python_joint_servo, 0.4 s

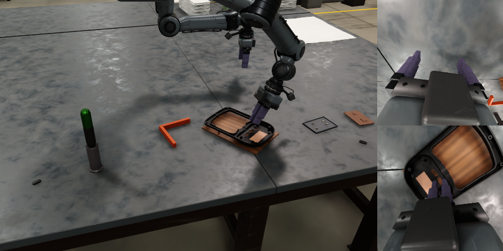R joints 71 14 -121 60 -74 13 -63, 406 -209 61, -42 -17 -89, -38 93 0, 12. L joints 0 -2 8 98 -13 -98 5, 428 271 92, -1 0 -100, 0 -100 0, 94. Torso joints 542. Base. Camera 132 -1275 758, 2 83 -56, 100 -2 0
right.servo_j([1.238, 0.237, -2.112, 1.049, -1.291, 0.229, -1.105])
right.gripper.move(0.012)
left.servo_j([-0.002, -0.030, 0.132, 1.705, -0.227, -1.702, 0.093])
left.gripper.move(0.094)
torso.move(0.542)
base.move(0.000, 0.000, 0.000)

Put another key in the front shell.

right.servo_j([1.232, 0.235, -2.114, 1.043, -1.286, 0.228, -1.105])
right.gripper.move(0.009)
